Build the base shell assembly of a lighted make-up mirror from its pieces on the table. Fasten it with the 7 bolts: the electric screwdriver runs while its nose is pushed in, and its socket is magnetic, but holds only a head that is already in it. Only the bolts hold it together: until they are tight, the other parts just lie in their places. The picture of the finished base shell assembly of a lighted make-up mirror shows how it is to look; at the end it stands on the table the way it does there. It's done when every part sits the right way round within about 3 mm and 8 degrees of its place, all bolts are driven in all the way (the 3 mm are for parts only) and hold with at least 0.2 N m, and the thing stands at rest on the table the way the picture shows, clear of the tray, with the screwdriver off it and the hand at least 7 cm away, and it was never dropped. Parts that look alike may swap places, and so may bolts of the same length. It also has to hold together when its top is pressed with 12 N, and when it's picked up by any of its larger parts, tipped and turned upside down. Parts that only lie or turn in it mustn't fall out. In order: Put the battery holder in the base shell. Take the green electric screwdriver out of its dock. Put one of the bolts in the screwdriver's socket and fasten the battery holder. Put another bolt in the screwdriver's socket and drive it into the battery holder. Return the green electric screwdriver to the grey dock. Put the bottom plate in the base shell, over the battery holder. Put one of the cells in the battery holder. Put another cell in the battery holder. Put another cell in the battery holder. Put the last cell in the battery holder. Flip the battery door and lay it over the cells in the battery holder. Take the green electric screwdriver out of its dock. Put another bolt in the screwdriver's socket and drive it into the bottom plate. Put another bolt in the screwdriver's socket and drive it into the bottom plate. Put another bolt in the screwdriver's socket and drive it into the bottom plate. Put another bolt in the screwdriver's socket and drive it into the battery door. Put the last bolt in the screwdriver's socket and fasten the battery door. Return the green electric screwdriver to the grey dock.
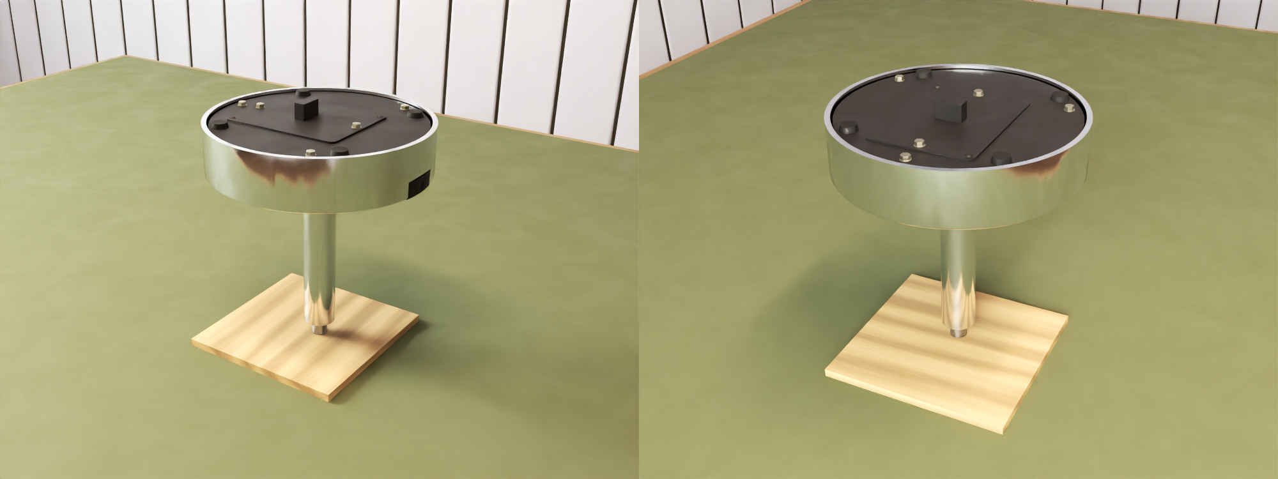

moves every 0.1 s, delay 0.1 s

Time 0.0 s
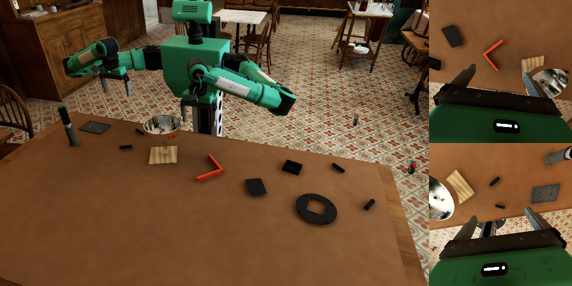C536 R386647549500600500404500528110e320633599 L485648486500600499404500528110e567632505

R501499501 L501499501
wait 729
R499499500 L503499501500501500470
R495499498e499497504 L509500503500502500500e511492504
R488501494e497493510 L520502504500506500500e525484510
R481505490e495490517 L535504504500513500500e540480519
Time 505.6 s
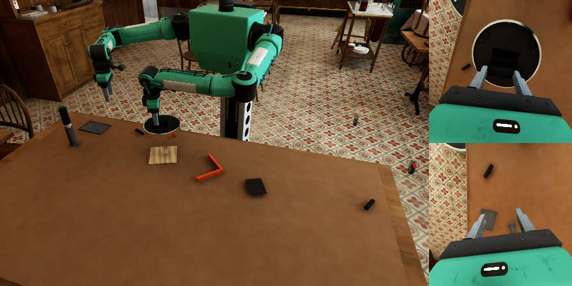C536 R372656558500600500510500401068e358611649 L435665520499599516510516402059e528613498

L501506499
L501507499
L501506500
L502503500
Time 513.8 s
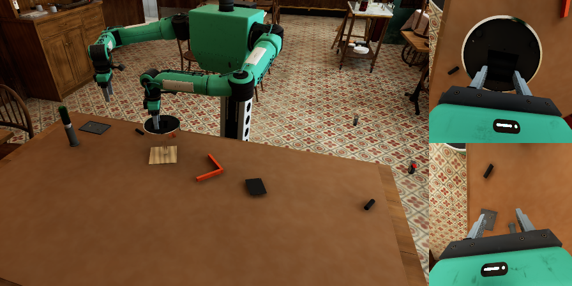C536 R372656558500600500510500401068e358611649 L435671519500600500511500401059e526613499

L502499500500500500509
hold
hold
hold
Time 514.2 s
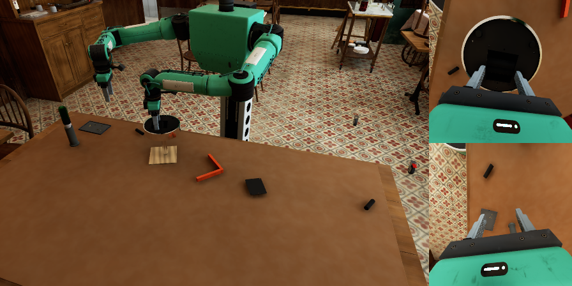C536 R372656558500600500510500401068e358611649 L435671519500600500511500401068e526613499

hold
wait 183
R503499500500499500504 L501498501
R508501500500496500500 L501492500
R513503499500492501500 L505486498500499500504
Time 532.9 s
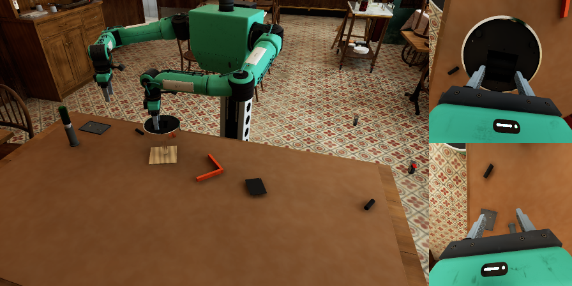C536 R373657557501600500512500401072e358611649 L435670519500600500511500401068e526612499

R515506499500483501500 L519483492500495500500
R515508498500475500500 L534484485500491501500e532492486
R516509498500470500500 L544489478500487501500
R516511498500467500500 L549494476500485500500
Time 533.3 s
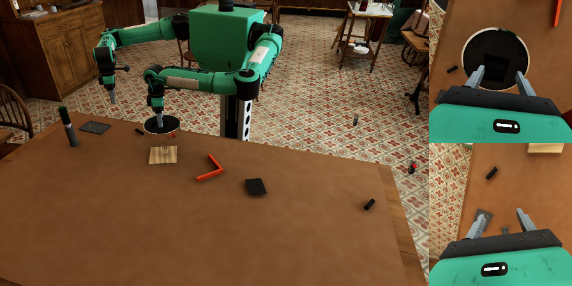C536 R378660557500600500539500408072e358612647 L444664515500600499520499402072e538609494

R515512499500466500500 L550498476500484499500
R514513499500466500500 L550499475500483499500
R514513499500467500500 L550502475500483500500
R515514499500467500500 L550505475500483500500e551500497
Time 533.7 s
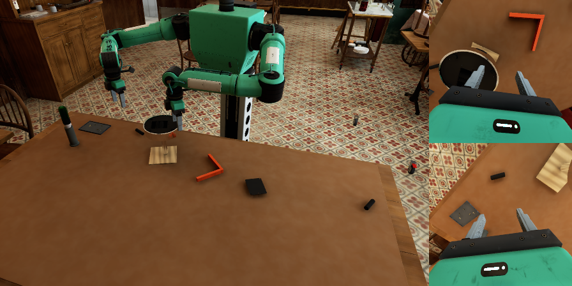C536 R384666556500600500579500438072e359615645 L465663504500600499543499410072e560610490

R514514499500466500500 L551506475500483500500
R513514499500466500500 L551507476500483500500
R513514498500466500500 L550508476501484500500
R514515499500466500500 L548509476500484500500
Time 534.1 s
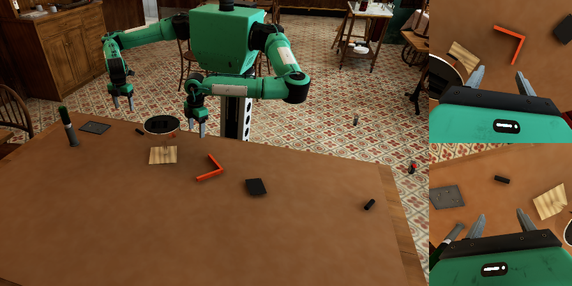C536 R389672555500600501599500484072e359617642 L486667493499600499564500423072e582611491

R514515499499466500500 L548511476500483499500
R514514499499467500500 L548511478500483499500
R513514500500467500500 L549510477500483500500e541497512
R512514500500466500500e501504492 L549510476500484500500
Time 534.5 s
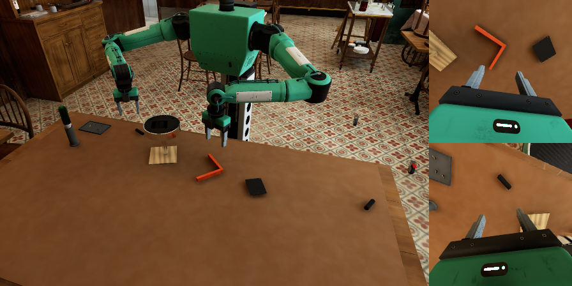C536 R395679554500600500594500533072e360620640 L507671483500600500581500441072e601611496

R511515500500466500500 L548511476500484500500
R511514499500467500500 L547511477500483500500
R511516500500467500500 L547513477500483500500
R511515500500466500500 L547513477499483500500
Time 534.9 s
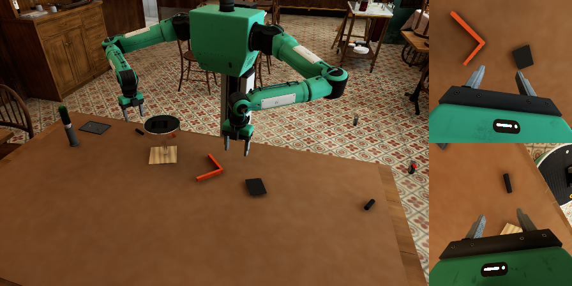C536 R400685554500600501567500575072e361621637 L527676473499600500593500463072e617610503

R511515500500466500500 L547513478499484500500
R511515500499467500500 L547513478500484500500
R511516499500467500500 L548514479500483500500
R510516499500466500500 L548514478500483499500
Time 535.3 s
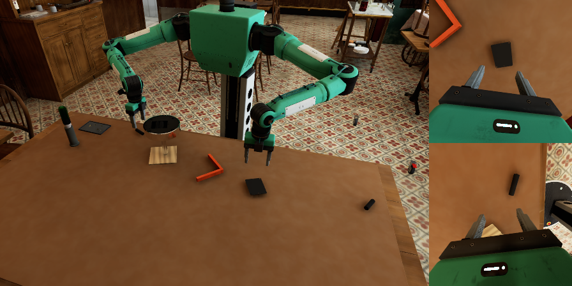C536 R405693553499600501516500599072e362624634 L550683462499600500600501490072e627609511

R510516499500466500500 L549513477500483499500e514496511
R510516499500466499500 L549513477499483500500
R510516499500467499500 L548513478499484500500
R509517499500467500500 L548514478500484500500
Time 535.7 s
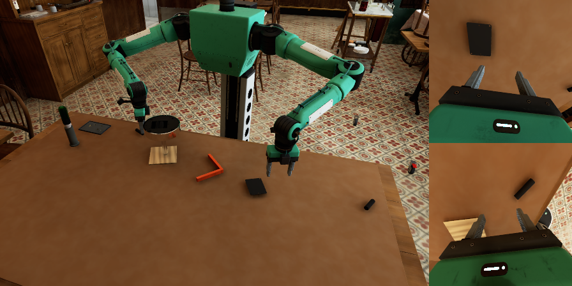C536 R409700552500600501473499596072e363625630 L568689453500600500599500512072e634608516

R508516500499469500500 L547514478500483500500
R507515501500472500500 L547515477499483500500
R507514501500480500500e502502491 L546515477499483499500
R506512500500489500500 L546516478500483499500e496504496
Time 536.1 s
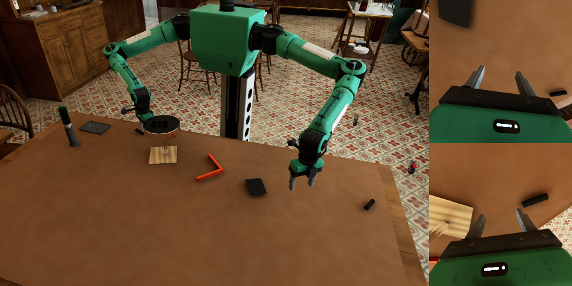C536 R412707552500600501435499576072e364627627 L589696443500600500593501536072e635610518

R503507500500496500500 L545518478500484500500
L545518477499484500500
L541518480499485500500
L536517484499487499500
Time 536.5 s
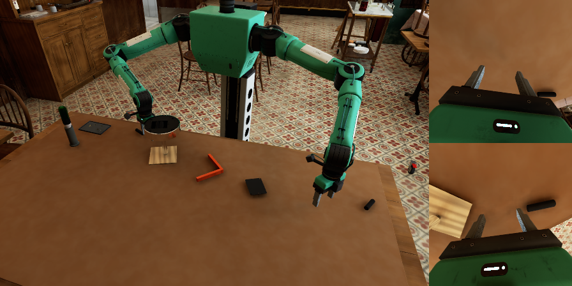C536 R414709551499600501430499571072e365628626 L610705432499600500580501560072e632613515

L526513488499491499500
L515508493
L507503498500499500500
hold
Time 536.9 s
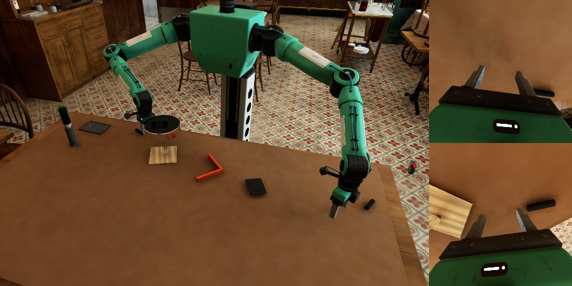C536 R414709551500600501430499571072e365628626 L618710428500600500575500566072e629617513

hold
L499498501
hold
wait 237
R499499502 L499498502 B500501500
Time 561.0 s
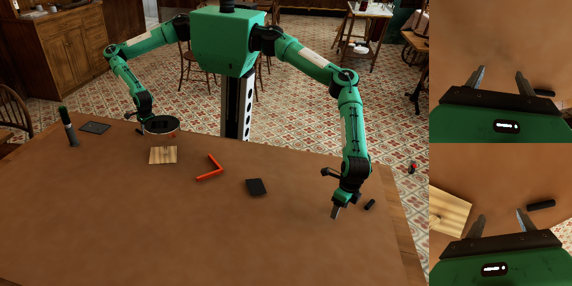C536 R414709551500600501430499572072e365628626 L618710428500600500575500566072e629617513

R497499503 L497498503 B500503500
R496499504 L496499504 B501505500
R495499505 L495499505 B501507500
R493500506 L493499506 B501509500
